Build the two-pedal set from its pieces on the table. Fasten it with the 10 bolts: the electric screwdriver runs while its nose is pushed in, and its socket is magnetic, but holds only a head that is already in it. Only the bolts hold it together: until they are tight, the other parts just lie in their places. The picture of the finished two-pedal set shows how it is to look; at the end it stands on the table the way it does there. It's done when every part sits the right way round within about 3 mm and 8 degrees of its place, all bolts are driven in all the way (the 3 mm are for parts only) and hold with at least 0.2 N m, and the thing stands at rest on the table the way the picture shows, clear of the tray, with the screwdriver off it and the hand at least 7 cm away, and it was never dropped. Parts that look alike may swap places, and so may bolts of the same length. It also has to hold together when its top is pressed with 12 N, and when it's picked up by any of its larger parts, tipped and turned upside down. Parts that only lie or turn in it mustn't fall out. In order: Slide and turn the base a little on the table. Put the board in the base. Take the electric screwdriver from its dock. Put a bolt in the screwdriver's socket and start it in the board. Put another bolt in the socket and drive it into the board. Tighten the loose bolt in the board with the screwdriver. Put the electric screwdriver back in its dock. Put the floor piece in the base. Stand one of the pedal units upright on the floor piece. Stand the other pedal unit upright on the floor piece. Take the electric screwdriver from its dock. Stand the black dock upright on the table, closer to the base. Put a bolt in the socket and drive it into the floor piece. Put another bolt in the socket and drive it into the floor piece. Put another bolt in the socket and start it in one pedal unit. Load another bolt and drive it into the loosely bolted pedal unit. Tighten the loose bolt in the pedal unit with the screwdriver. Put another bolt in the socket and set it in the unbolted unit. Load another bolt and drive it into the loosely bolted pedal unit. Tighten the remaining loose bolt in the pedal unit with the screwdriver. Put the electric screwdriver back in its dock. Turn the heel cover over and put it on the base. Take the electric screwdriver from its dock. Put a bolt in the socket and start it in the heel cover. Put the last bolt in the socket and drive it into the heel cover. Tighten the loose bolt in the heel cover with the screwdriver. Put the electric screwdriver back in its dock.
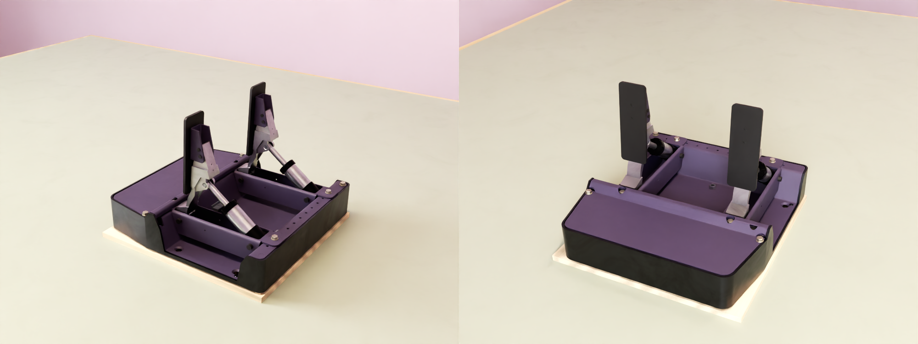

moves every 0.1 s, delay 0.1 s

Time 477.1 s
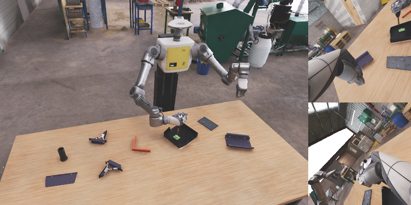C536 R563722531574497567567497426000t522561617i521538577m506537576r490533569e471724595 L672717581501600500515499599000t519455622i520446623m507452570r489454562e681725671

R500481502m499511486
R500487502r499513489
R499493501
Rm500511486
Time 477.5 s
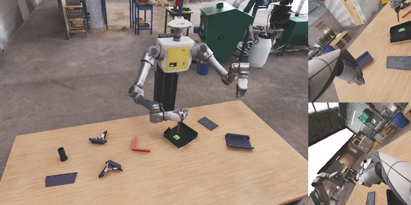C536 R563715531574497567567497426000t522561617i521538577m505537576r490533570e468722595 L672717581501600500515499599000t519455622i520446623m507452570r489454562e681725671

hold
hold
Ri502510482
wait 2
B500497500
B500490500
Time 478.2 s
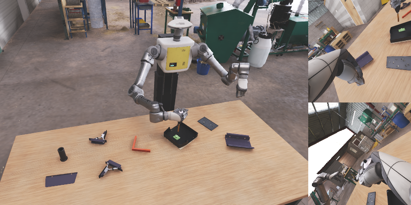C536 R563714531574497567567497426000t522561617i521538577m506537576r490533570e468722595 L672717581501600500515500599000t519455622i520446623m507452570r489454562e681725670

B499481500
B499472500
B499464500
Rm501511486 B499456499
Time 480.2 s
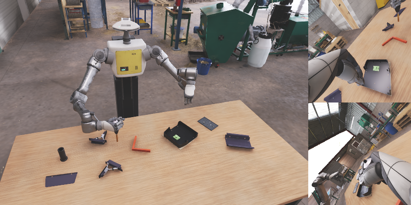C536 R453714502575497567567497425000t522561617i521538577m506537576r490533570e359722566 L562717551501600500515499599000t519455622i520446623m507452570r489454562e572725640

Rm499511486 B499480499
Ri501510482 B500489500
hold
hold
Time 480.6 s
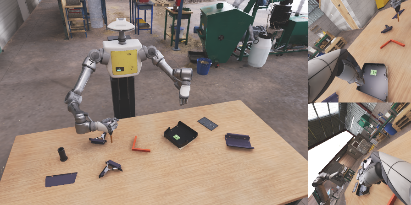C536 R447714500575497567566497425000t522561617i521538577m505537576r490533570e354722564 L556717549501600500515499599000t519455622i520446623m507452570r489454562e567725639

hold
hold
hold
Rm500512487
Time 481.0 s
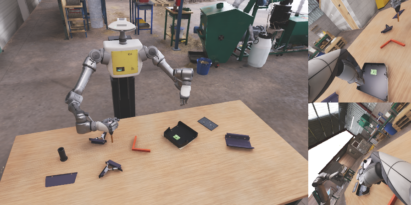C536 R448714501575497567567497425000t522561617i521538577m505537576r490533570e354722564 L557717549501600500515499599000t519455622i520446623m507452570r489454562e567725639

hold
hold
hold
hold
Rm501511486
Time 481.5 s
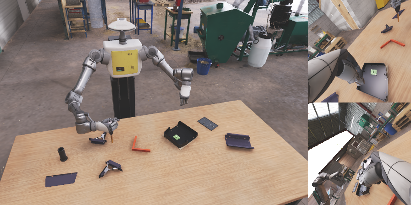C536 R448714501575497567567497425000t522561617i521538577m506537576r490534570e354722564 L557717549501600500515499599000t519455622i520446623m507452570r489454562e567725639

hold
hold
Rm500511486
hold
hold
hold
Rr498513488
hold
hold
hold
hold
hold
hold
hold
hold
Rr499513489
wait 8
Rr499513488
hold
hold
hold
Rm499511485
hold
hold
hold
hold
Rm500511486
hold
R497498501
R492497499499503501500
R484497495499506501500
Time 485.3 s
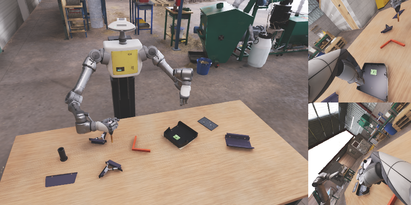C536 R448714500575497567567497425000t522561617i521538577m506537576r490533569e354722564 L557717549501600500515499599000t519455622i520446623m507452570r489454562e567725639

R472496490498510501500
R462494486498513501500m501511486r499513489
R454493483498516501500
R450492482498518500500e466497518
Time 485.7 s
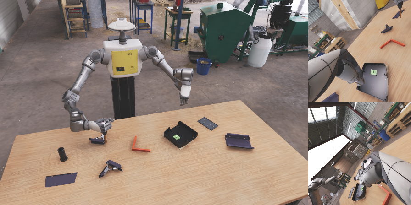C536 R435713495584499554554496416000t522561617i521538577m506537576r490533570e342722571 L557717549501600500515500599000t519455622i520446623m507452570r489454562e567725639

R448491481498519500500
R449491481499519500500m500511486
R448493482499519500500
R448495483500518500500
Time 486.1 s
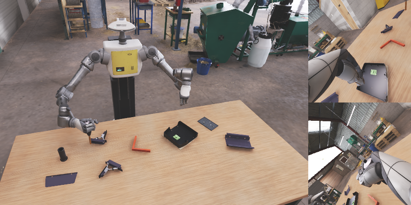C536 R416710487595500532532495405000t522561617i521538577m506537576r490533570e331721578 L557717549501600500515500599000t519455622i520446623m507452570r489454562e567725639

R450495482500519500500e477492517
R452493481500519499500
R452492480500519499500
R453494481501518499500e482489510
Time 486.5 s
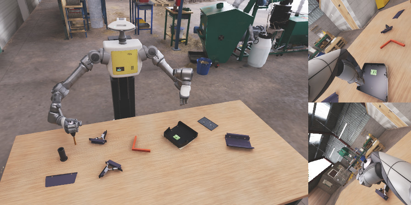C536 R394708479600499505505495400000t522561617i521538577m506537576r490533570e321718587 L557717549501600500515500599000t519455622i520446623m507452570r489454562e567725639

R456497483501517499500
R463502486501514499500
R475508491501510500500
R486510495500506500500
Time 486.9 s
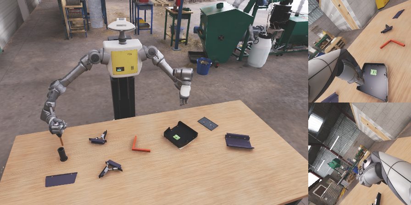C536 R376708471598497482482496402000t522561617i521538577m506537576r490533570e315716592 L557717549501600500515499599000t519455622i520446623m507452570r489454562e567725639

R495509499
R500506501
hold
R501499502501500501500
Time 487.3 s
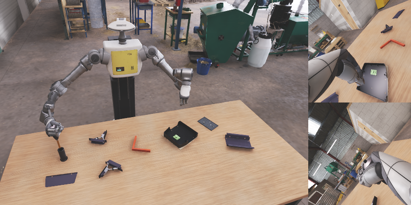C536 R372712469597497477477496403000t522561617i521538577m506537576r490533570e316718593 L557717549501600500515499599000t519455622i520446623m507452570r489454562e567725639

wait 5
Rm499511486
hold
hold
hold
hold
Rm500511486
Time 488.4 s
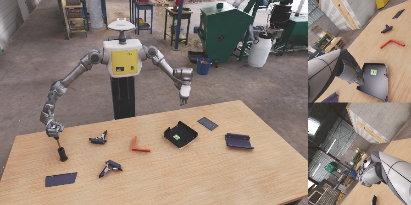C536 R372712470597497477477497403000t522561617i521538577m506537576r490533570e316718593 L557717549501600500515499599000t519455622i520446623m507452570r489454562e567725639

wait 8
Rm501511487
hold
hold
hold
hold
hold
Rm500511486
hold
hold
R500500501
R500502501
R500508501
R500514501
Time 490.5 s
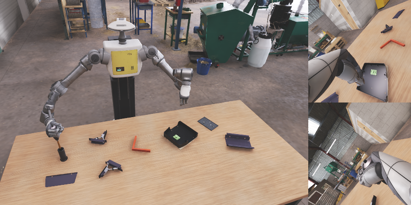C536 R372714469597497477477497403000t522561617i521538577m506537576r490533570e317719593 L557717549501600500515499599000t519455622i520446623m507452570r489454562e567725639

R500520501
R500523502
R500527502
R501528502e515515499
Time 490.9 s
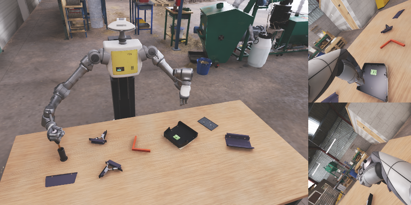C536 R371723469597497477477497403000t522561617i521538577m506537576r490533570e321724593 L557717549501600500515499599000t519455622i520446623m507452570r489454562e567725639

R501526501
R501523501m499511486
R501517501
R501510502
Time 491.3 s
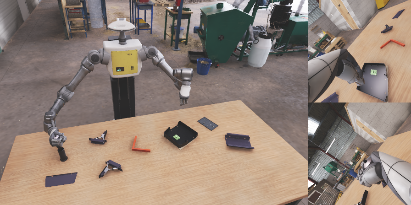C536 R371734469597497477477497403000t522561617i521538577m506537576r490533570e327731593 L557717549501600500515499599000t519455622i520446623m507452570r489454562e567725639

R501504502
Rm500511486
hold
hold
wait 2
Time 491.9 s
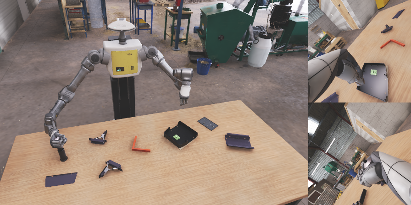C536 R372736469597497477477497403000t522561617i521538577m506537576r490533570e329732593 L557717549501600500515499599000t519455622i520446623m507452570r489454562e567725639

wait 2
R500500501
R501502501
R501503501501500500500
R501502501
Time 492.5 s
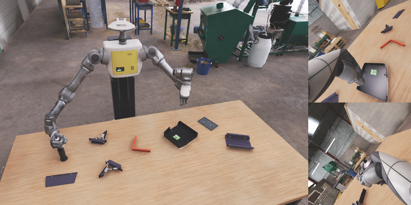C536 R372738469597497477477498403000t522561617i521538577m506537576r490533570e330733593 L557717549501600500515499599000t519455622i520446623m507452570r489454562e567725639

R500502501m501511486
hold
hold
R500498501
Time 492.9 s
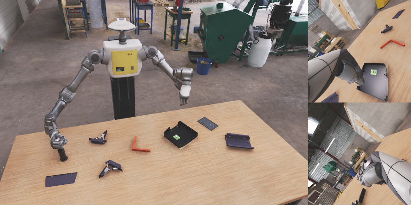C536 R372738469597497477477498403000t522561617i521538577m506537576r490533570e330733593 L557717550501600500515500599000t519455622i520446623m507452570r489454562e567725639

Rm500511486
hold
hold
hold
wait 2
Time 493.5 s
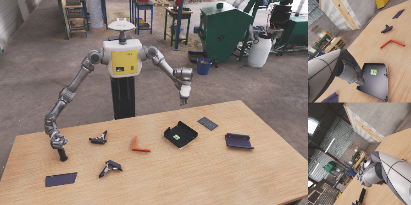C536 R372738469597497477477498403000t522561617i521538577m506537576r490533570e330733593 L557717549501600500515499599000t519455622i520446623m507452570r489454562e567725639

hold
Rt501506497i501503497m500502498r500503498
Rt499495507i500500518m500502505r499502501
Rt494473517i501517547m499515535r499504522
Rt490449518i504554558m500545553r497531552
Rt491449508i505572543m499563547r496560556
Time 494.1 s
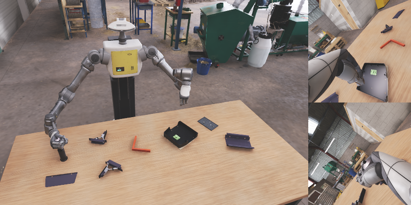C536 R371738469597497477477498403000t519548627i522538593m507539589r490534578e330733593 L557717549501600500515499599000t519455622i520446623m507452570r489454562e567725639

Rt494460499i502550510m499553523r499566534
Rt497477496i500523497m502531504r502543508
Ri499507498m501515499
Rr501512498
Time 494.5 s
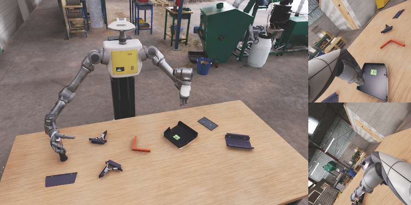C536 R372738469597497477477498403098t509492634i525607637m506607636r488603633e330733593 L557717549501600500515499599000t519455622i520446623m507452570r489454562e567725639

hold
hold
R500499502
R497499503
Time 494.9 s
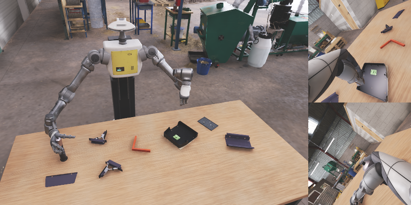C536 R372738469597497477477498403103t509490633i525612635m506612635r489613631e330733593 L557717549501600500515499599000t519455622i520446623m507452570r489454562e567725639

R493499504
R485499505
R478499507
R473499509
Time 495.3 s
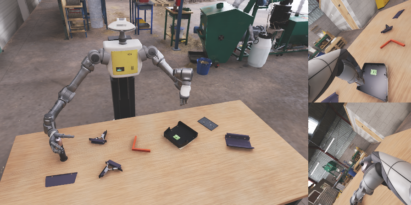C536 R368738470597497477477498403103t509490633i525612635m506612635r489613631e329733594 L557717549501600500515499599000t519455622i520446623m507452570r489454562e567725639

R469498509
R468498510
R468498510
R471498509
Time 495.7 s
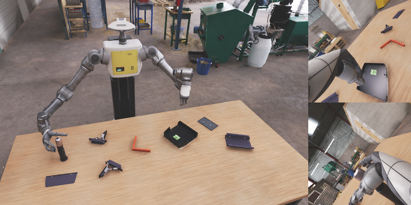C536 R354738475597497477477498403103t509490633i525612635m506612635r489613631e324731598 L557717549501600500515500599000t519455622i520446623m507452570r489454562e567725639

R476498508
R483498506
R489498504
R495499503
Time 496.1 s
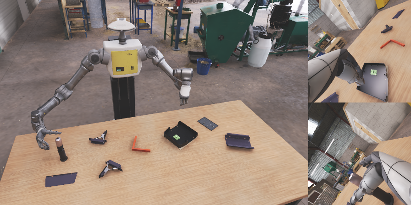C536 R346738478597497477477498403103t509490633i525612635m506612635r489613631e322730598 L557717549501600500515499599000t519455622i520446623m507452570r489454562e567725639

R498499502
hold
hold
R501498501
